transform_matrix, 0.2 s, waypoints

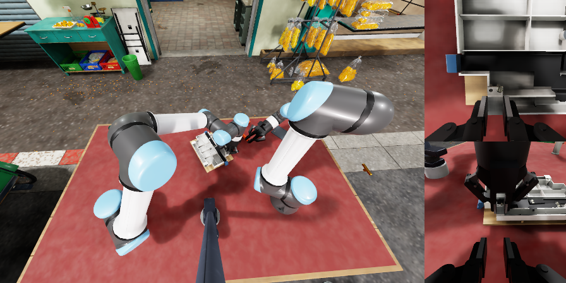R 416 -278 111, -36 80 -47, 91 41 0, 20. L 368 -143 60, -3 13 -99, 90 43 2, 17. Camera -89 -5 852, 56 -4 -83, -6 -100 0
right matrix: -0.196 0.911 -0.364 0.416 0.430 0.413 0.802 -0.278 0.881 0.000 -0.473 0.111; gripper: 0.020
left matrix: -0.427 0.904 -0.035 0.368 0.895 0.428 0.128 -0.143 0.131 0.024 -0.991 0.060; gripper: 0.017

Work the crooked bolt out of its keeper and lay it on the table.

right matrix: -0.194 0.911 -0.365 0.416 0.429 0.413 0.803 -0.278 0.882 -0.001 -0.471 0.110
left matrix: -0.426 0.904 -0.035 0.368 0.896 0.427 0.121 -0.143 0.124 0.020 -0.992 0.061; gripper: 0.010
